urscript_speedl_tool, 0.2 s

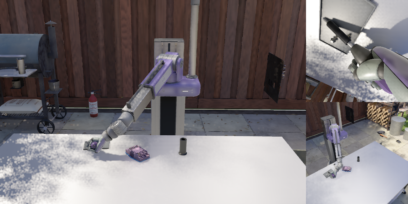R -384 818 1514, -100 -1 5, -2 99 -10, 0, tips 36 65 102, 19 31 76, 5 29 74, -9 25 70, -21 27 71. Base. Camera 877, 0 35 94, 100 0 0

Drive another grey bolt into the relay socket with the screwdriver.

speedl(in_tool([0.009, -0.002, -0.001, 0.00, 0.00, 0.00]), a=5)
rq_move(255)
set_thumb([0.000, 0.000, 0.000])
set_index([0.000, 0.000, 0.000])
set_middle([0.000, 0.000, 0.000])
set_ring([0.006, 0.000, 0.000])
set_little([0.000, 0.000, 0.000])
set_base([0.000, 0.000, 0.00])
